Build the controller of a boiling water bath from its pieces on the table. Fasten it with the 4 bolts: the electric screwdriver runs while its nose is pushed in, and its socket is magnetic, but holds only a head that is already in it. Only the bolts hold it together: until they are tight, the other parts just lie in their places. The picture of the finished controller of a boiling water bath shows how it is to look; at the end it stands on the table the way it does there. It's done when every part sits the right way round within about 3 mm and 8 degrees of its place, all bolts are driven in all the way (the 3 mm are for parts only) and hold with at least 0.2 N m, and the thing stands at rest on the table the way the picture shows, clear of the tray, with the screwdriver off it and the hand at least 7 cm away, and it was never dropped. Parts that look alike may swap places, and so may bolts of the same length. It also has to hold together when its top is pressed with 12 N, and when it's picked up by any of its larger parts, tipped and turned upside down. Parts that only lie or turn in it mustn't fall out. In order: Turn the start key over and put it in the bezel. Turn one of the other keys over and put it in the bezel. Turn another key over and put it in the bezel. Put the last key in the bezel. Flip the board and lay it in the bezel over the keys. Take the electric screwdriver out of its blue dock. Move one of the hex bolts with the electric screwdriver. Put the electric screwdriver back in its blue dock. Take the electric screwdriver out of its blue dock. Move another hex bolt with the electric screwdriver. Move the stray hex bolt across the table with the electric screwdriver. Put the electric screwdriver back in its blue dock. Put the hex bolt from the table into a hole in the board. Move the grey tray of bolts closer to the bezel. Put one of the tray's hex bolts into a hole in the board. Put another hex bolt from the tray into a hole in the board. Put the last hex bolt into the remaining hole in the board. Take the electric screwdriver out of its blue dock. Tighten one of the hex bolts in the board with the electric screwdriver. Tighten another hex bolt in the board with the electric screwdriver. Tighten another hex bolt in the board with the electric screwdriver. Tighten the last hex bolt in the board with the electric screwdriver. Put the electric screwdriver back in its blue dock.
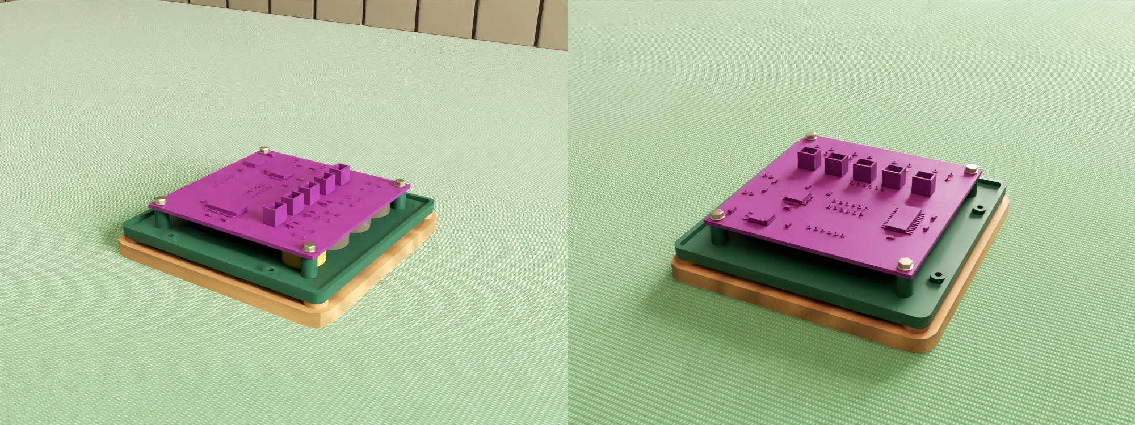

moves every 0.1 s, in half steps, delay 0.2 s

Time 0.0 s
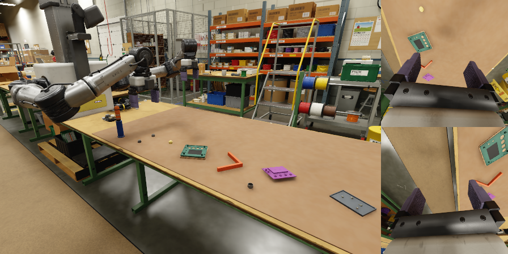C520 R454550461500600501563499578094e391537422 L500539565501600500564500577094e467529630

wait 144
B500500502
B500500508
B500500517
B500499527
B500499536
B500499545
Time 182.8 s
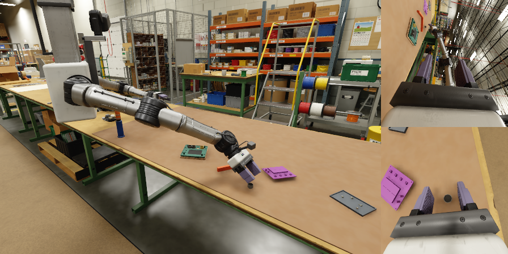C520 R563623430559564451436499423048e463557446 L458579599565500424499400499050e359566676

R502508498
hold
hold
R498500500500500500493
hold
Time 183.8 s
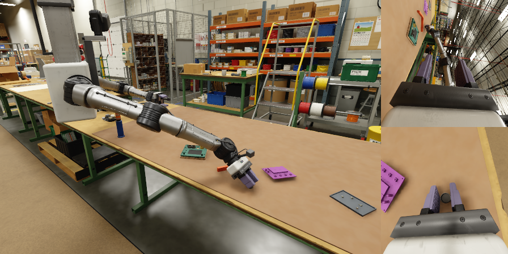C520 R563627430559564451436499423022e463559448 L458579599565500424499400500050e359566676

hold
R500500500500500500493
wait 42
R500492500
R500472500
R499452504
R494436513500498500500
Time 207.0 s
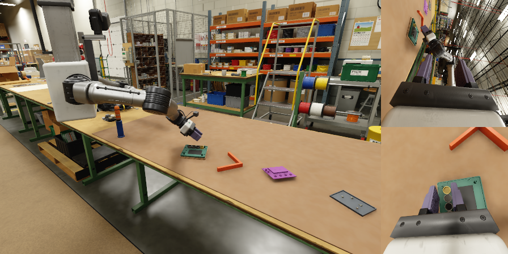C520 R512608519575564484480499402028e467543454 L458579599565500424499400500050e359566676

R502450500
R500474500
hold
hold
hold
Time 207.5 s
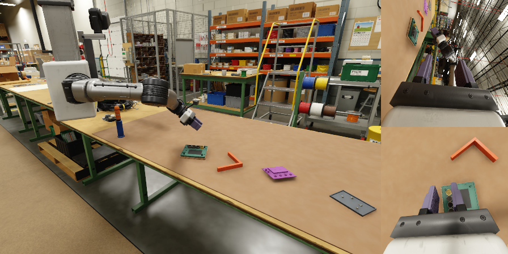C520 R513597519575564484480499402028e467536452 L458579599565500424499400500050e359566675

R500500500
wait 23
B504502503
B512507509
R502498504 B523513517
B533518524
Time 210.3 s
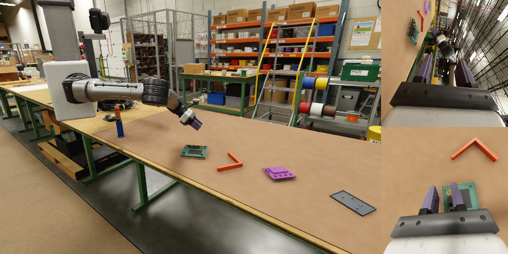C520 R514598522575564485481499402028e469536455 L458579601566500425499400500050e359566677

B542521530
B549524535
B555526539
B559525541
B560524541
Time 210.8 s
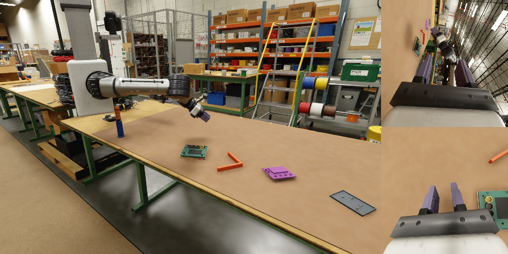C520 R531597563576564494492499400028e494536490 L467579635575500433499400500050e358566698

B560522541
B557518539
B552515535
B545511530
B537508525
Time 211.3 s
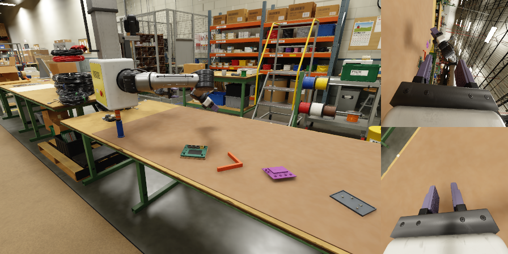C520 R550597614576564505507499400028e524536536 L475579676584500445499400499050e358566721

B526506518
B515503510
hold
hold
hold
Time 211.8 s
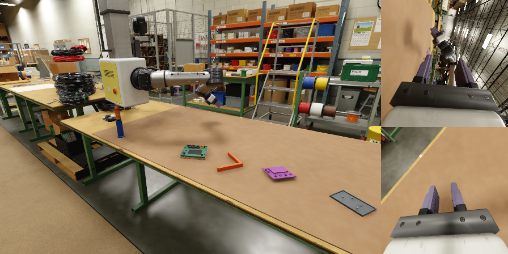C520 R555597634576564510513499401028e534536554 L478579691587500450499400499050e358566729

hold
hold
hold
hold
hold
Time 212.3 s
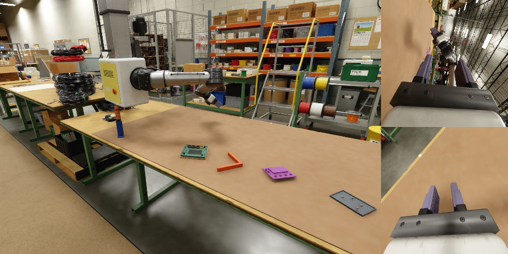C520 R555597633576564510513499401028e534536554 L477579690587500450499400499050e358566729

hold
hold
hold
hold
hold
hold
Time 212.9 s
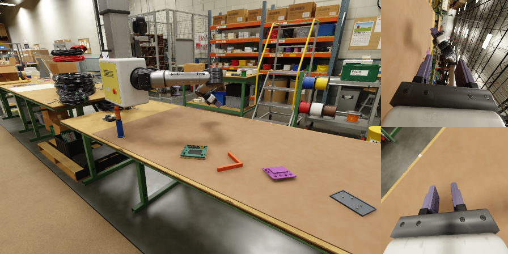C520 R555597633576564510513499401028e534536554 L477579690587500450499400499050e358566729

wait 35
R503500490500500500503
R508502465
R512506436498500500507
R517510411
R522510399498500500510
R521510395498500498500
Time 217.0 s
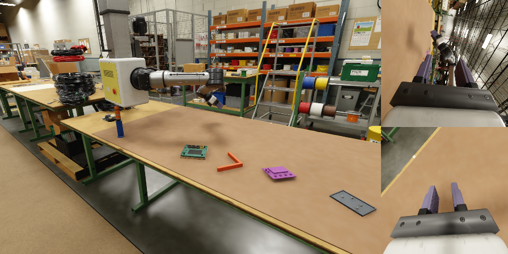C520 R558598620576564509513499401035e534536541 L477579690587500450499400499050e358566729

R521510395498498498504
R521510395498500500500e467498399
R523510396498500500505
R523510396498500500500
R521514397496500500504
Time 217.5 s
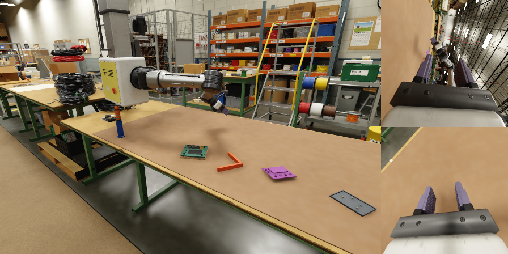C520 R564601592576564508514497401049e526537513 L477579690587500450499400499050e358565729

R521510397
R521510397498500498504e439512415
R523510396498500498500
R523510396498500500505e437514427
R523508396498500500500
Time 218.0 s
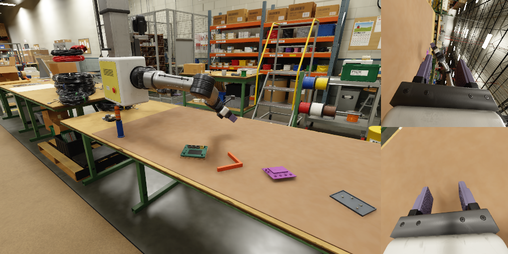C520 R571604560576564507514494401061e511539490 L477579690587500450499400499050e358565729

R521508397498500498504e434512442
R521506397498500498500
R522508399498500500504e440510457
R521510397498500500500
R521510397498500500505
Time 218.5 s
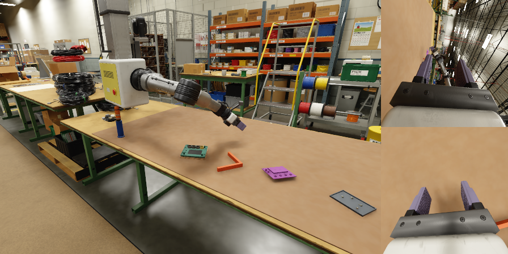C520 R577606532577564506514492401070e494542474 L477579690587500450499400499050e358566729

R521508395498500500500e459498475
R523506396498500498504
R523508396498500498500
R521510397498500500504e483490492
R523508396498500500500
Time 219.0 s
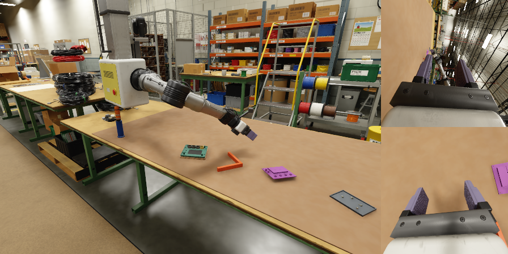C520 R583609506577564505514490401079e484540468 L477579690587500450499400499050e358566729

R523508396498500498505
R521510395496500499500
R520510401496500500504
R518508415498500500500
R517506427
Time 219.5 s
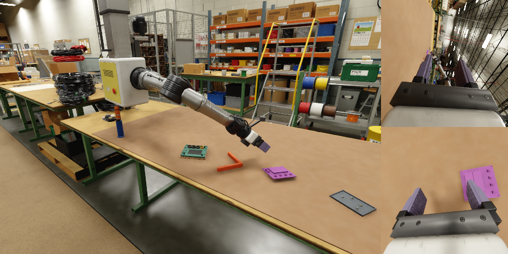C520 R589611478577564504515488402092e486535469 L477579690587500450499400499050e358566729

R514506434
R513506442498500500500
R511502458
R505500479
hold
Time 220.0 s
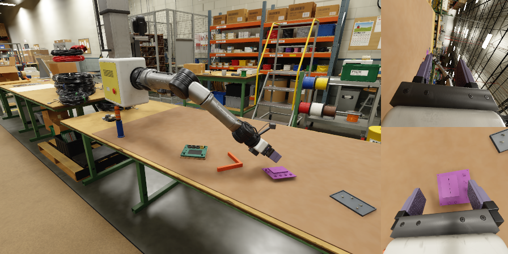C520 R593613461577564504515487402092e495532475 L477579690587500450499400499050e358566729

hold
hold
R500500500
hold
hold
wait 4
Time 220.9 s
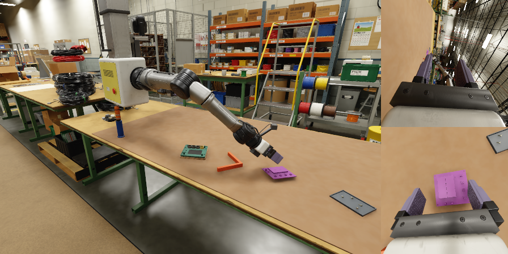C520 R593613461577564503515487402092e495532475 L477579690587500450499400499050e358566729

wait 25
R500500500500500500493
R502510500
R506524497500500500477
R508536497
R510544499498500500471
R510544499498502500500
R508538499
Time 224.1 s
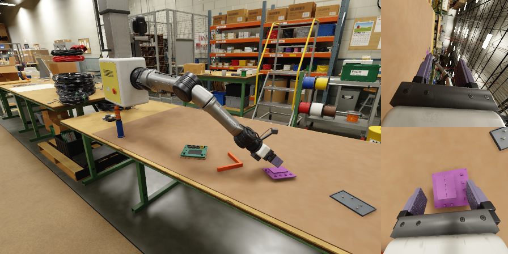C520 R594620460577564503515487402077e499538478 L477579690587500450499400499050e358566729

R506528497
R502520498
R500512498
hold
R500500500
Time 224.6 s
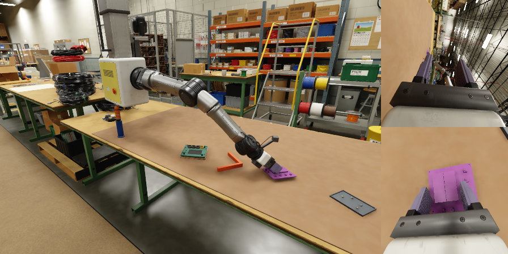C520 R595627460577564502514486402063e504543482 L477579690587500450499400499050e358566729

R500500500500500500460
R500500500500500500460
R500500500500500500460
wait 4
R500500500500500500460
R500500500500500500490
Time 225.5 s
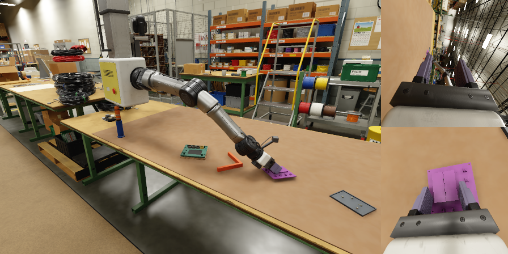C520 R596627460577564502514486402053e504543482 L477579690587500450499400499050e358566729

R500500500500500500490
R500500500500500500490
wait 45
R500494500 L498500500500500500504
R498476500 L494500499504498498500
R498456500 L488500498506498497500
R500434498 L481500494508498497500
R498422500 L479500495511496495503
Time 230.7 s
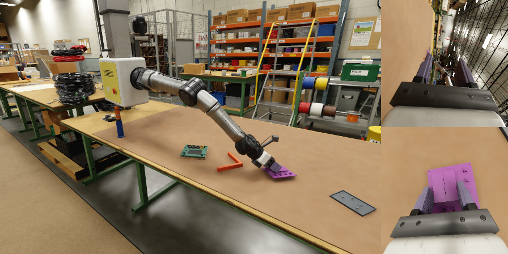C520 R595624460577564502514486402052e501540479 L476579690587500451498400497054e357566729

R490424515504496501500 L479500497511496495500
R481432541509492505500 L479500497511496495500
R468454568515488508500 L480500499511496495500
R459474590521484509500 L478498499509496495505
R452488597524482511500 L477500495509496495500
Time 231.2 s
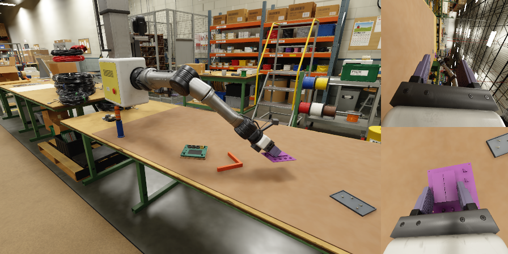C520 R592604466575565507518491402052e493523474 L471579689589501454494401487057e350567727

R450492597524484511500 L477500497511496495503
R450490597524484511500 L479500497511496495500
R450490597524482511500 L479500497512496497500
R450492597524482511500e495472507 L477498497511496495500
R450490597524482511500 L477498497509496495505
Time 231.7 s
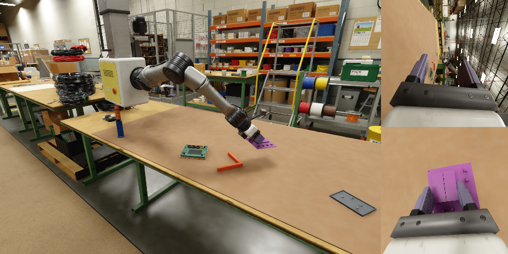C520 R579600492566568532532513406052e488514473 L465579688590501457490403477065e343569726

R450490597524484511500 L479500495509496495500
R449490595524484511500 L479500497511496495500
R449492595524482511500 L479500497511496495500
R451490595522482511500 L481500496509496495505
R451490595522484511500 L485500496509496495500
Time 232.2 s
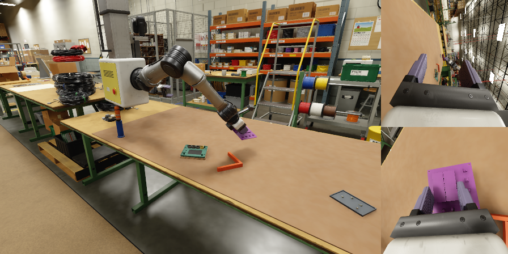C520 R565598518552565555543536417052e487509474 L459579687592501461487407466070e336571723

R449488595524484511500 L489500495511496495503
R449488595524484511500 L491498495511496495500
R449488595524484511500 L494498497511496495500
R449486593522482511500 L497500494510496497500
R451486591522484511500 L501498492506498497500
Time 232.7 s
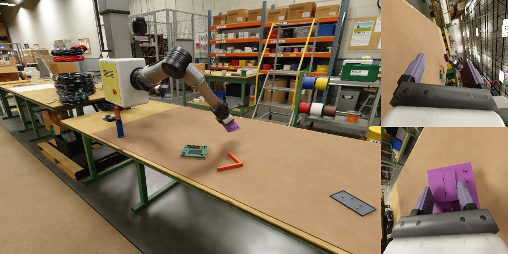C520 R552595544536556575550556434052e489512474 L455578685594500465484412456078e332573721

R451488591522484511500 L509498491
R451488591523484509500 L515498492502500500505
R451486593523484509500 L517498494
R451486593522484511500 L518500496
R449486591522484511500 L518500496
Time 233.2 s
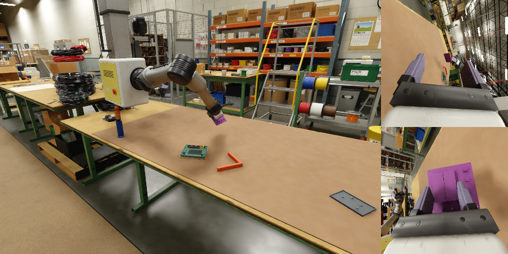C520 R536591572516540590552575458052e494522476 L458578683594500466483414452078e336575721

R451486591522484511500 L518498496500500500497
R451486591522484511500 L518498496
R451484591523484509500 L518498496
R451484589523484509500 L518500496500500500507
R450486587522484511500 L518500496
